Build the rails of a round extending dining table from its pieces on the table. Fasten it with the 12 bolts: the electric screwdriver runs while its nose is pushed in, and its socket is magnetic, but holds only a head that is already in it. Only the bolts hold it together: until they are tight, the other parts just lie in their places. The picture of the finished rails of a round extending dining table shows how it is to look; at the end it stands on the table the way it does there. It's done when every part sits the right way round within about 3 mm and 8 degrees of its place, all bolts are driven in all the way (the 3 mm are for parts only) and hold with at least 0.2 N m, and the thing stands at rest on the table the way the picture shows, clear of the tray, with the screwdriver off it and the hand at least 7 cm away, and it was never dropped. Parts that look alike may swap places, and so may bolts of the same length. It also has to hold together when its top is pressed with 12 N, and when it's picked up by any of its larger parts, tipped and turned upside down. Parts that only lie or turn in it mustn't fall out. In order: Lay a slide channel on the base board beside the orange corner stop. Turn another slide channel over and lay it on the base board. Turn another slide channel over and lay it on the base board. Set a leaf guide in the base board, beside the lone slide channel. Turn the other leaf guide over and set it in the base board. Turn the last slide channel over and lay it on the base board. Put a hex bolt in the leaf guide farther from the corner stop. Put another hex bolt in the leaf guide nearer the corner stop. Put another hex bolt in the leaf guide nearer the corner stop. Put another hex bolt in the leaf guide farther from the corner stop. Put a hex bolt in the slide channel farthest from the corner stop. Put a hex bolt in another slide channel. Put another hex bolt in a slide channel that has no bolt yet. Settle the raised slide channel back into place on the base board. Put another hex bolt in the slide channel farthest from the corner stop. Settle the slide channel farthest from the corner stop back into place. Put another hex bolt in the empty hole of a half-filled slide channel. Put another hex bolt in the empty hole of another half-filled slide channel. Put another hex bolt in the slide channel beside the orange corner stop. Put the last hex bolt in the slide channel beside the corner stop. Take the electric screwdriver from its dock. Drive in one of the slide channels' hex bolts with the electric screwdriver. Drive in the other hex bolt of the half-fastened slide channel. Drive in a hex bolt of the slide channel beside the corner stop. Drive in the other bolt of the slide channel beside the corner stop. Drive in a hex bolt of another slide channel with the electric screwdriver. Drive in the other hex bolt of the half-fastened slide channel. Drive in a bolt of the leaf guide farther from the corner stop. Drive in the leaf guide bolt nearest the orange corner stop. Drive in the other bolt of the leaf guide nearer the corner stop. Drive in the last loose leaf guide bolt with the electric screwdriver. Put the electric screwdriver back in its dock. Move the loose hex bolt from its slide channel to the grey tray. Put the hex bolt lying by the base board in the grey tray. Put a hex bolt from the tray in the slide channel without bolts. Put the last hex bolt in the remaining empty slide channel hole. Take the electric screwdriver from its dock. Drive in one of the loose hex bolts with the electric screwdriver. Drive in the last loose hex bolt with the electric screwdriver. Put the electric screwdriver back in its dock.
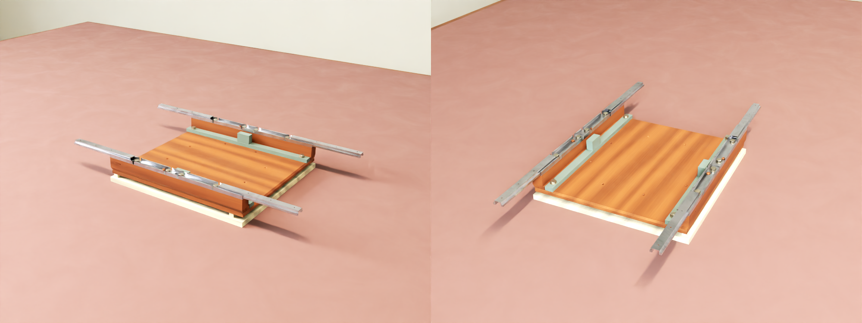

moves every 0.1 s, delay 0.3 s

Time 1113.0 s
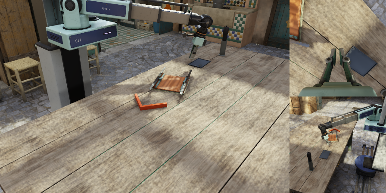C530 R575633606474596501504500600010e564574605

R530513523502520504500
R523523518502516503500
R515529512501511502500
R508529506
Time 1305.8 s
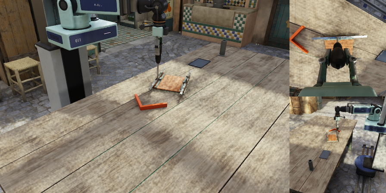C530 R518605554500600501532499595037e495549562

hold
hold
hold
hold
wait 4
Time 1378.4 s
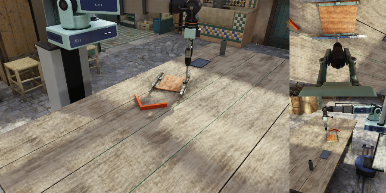C530 R556604541500600501533499594037e533548549

hold
hold
hold
hold
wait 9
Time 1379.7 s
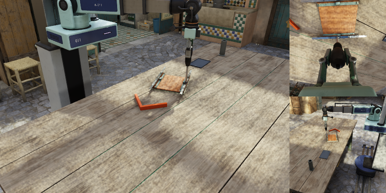C530 R556604541500600501533499594037e533548549

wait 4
R501503500
R501501500
R500496500
R500492500
R500489500
R499487500
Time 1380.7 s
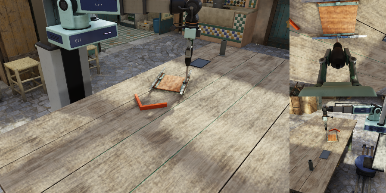C530 R556604540500600501533499594037e534548549

R499488500
hold
hold
hold
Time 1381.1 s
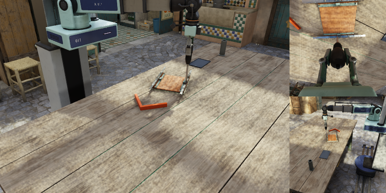C530 R556601540500600501533499594037e533545549

hold
hold
hold
hold
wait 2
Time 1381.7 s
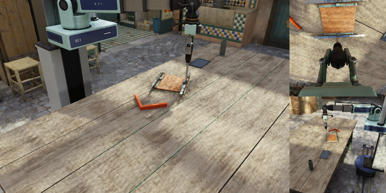C530 R556599540500600501533499594037e533544549

hold
hold
hold
hold
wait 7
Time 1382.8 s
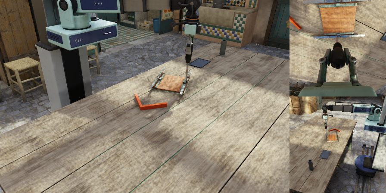C530 R556600540500600501533499594037e533544549

hold
hold
hold
hold
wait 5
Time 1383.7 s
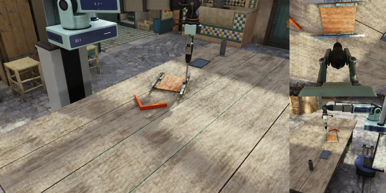C530 R556600540500600501533499594037e533544549

hold
hold
hold
hold
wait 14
